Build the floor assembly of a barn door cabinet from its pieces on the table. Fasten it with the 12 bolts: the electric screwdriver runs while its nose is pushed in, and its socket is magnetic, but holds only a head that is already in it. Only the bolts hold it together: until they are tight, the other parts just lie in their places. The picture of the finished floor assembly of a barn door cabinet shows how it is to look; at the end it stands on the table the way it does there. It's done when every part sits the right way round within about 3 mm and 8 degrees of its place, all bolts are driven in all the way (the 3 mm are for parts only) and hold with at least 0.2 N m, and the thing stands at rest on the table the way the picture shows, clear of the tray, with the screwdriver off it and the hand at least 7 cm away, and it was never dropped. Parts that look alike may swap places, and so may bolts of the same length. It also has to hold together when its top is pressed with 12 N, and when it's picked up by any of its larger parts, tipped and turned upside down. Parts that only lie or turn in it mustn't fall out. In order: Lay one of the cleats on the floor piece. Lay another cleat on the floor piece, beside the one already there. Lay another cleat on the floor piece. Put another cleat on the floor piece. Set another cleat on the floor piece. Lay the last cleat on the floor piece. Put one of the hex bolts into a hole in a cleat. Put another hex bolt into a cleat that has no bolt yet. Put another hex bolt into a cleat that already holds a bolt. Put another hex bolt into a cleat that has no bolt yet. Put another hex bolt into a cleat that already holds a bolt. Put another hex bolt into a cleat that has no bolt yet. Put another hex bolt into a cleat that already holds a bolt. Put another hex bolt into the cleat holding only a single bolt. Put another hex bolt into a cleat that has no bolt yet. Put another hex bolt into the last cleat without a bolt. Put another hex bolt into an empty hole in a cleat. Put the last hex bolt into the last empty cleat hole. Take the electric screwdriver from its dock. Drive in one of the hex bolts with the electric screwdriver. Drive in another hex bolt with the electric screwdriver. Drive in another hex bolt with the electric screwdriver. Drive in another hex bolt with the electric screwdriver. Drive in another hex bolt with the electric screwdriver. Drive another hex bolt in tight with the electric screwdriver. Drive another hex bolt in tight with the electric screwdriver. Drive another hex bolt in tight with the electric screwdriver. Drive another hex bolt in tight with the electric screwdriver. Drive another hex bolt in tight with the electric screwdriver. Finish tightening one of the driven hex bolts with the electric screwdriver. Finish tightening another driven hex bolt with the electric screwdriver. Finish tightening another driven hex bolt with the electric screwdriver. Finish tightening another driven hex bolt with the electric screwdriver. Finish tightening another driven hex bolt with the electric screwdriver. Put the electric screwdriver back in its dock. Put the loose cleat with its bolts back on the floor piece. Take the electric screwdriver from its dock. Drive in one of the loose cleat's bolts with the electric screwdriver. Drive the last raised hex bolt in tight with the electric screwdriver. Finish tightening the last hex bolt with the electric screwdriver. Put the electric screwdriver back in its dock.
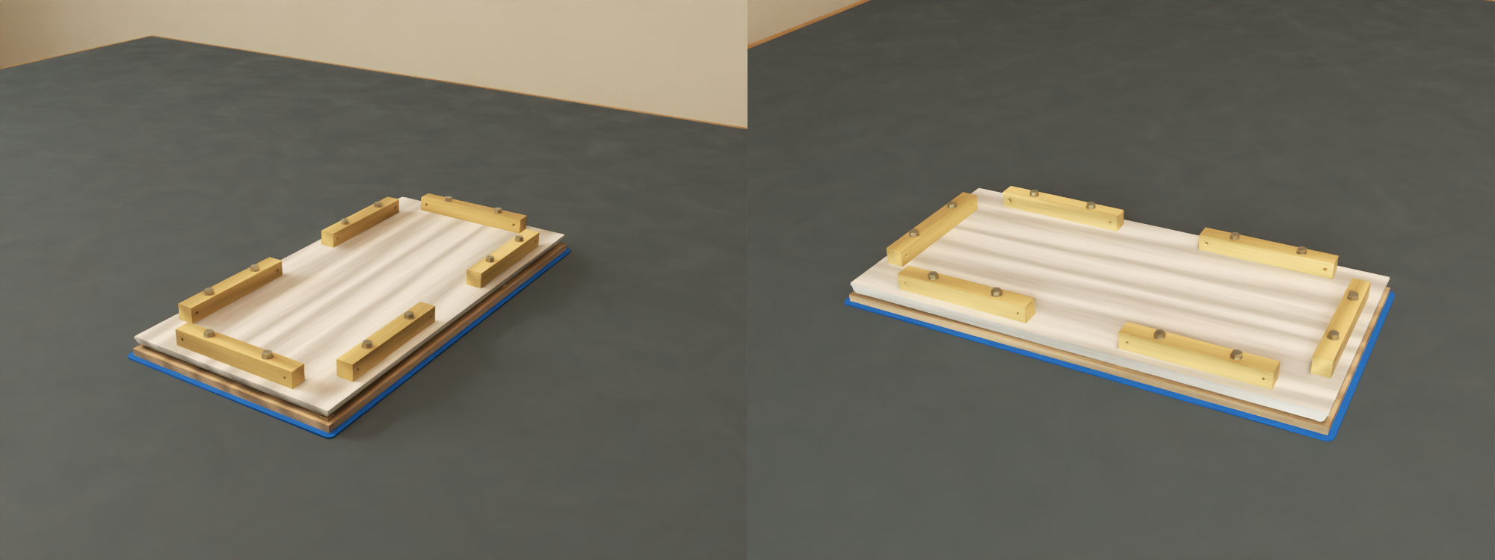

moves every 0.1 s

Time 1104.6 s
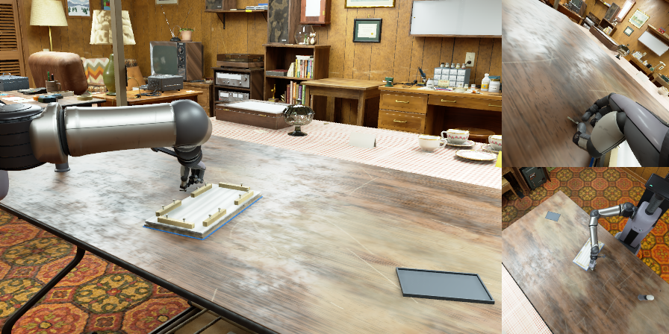C516 R455603569478597508536501593000t515530591i515549592m505536562r492534555e468538472

R491508504
R494507503
R496505502500499500500
R497504501
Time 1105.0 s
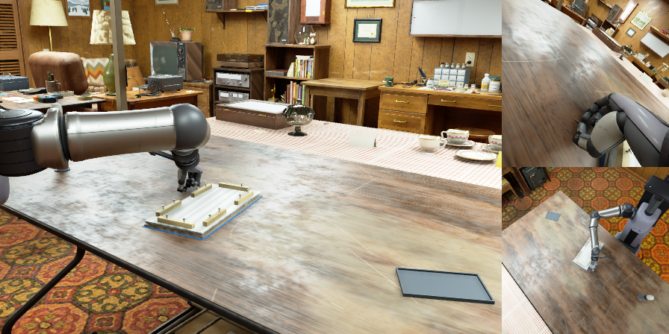C516 R453606570478597508535501594000t515530591i515549592m505536562r492534555e467540474

hold
hold
Rt500501500i500499500
Rt500505500i501495500
hold
